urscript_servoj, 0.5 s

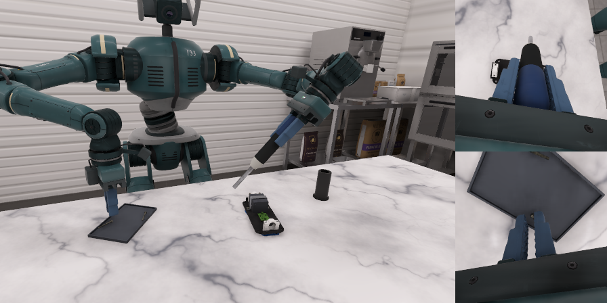R joints 73 51 -91 104 -104 79 -48, 438 -231 39, 1 0 -100, 98 22 1, 10. L joints 80 30 -66 57 -68 96 -78, 558 147 219, -22 -60 -77, -95 31 3, 31. Torso joints 356. Base. Camera 1051 -213 373, -86 40 -31, 41 91 4
servoj([1.2716, 0.8986, -1.5818, 1.8225, -1.8223, 1.3804, -0.8355]) # right
rq_move(232) # right
servoj([1.3970, 0.5312, -1.1575, 0.9961, -1.1866, 1.6764, -1.3602]) # left
rq_move(184) # left
set_torso([0.356])
set_base([0.000, 0.000, 0.0000])

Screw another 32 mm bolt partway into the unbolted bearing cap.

servoj([1.2614, 0.8937, -1.5882, 1.8124, -1.8309, 1.3669, -0.8630]) # right
servoj([1.3969, 0.5321, -1.1561, 0.9967, -1.1844, 1.6770, -1.3598]) # left
rq_move(254) # left
